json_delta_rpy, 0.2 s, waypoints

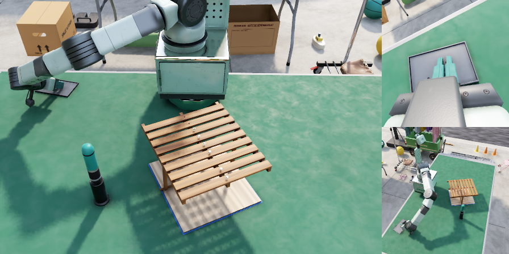R -30 -546 22, -72 24 -65, 32 95 -1, 7. Camera 1165 22 910, -73 -2 -68, -2 100 0

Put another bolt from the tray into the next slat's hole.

{"arm": {"position": {"x": -1.2, "y": 0.6, "z": 0.4}, "rotation": {"roll": 0.4, "pitch": -0.3, "yaw": -0.5}, "grip": 0.00}}
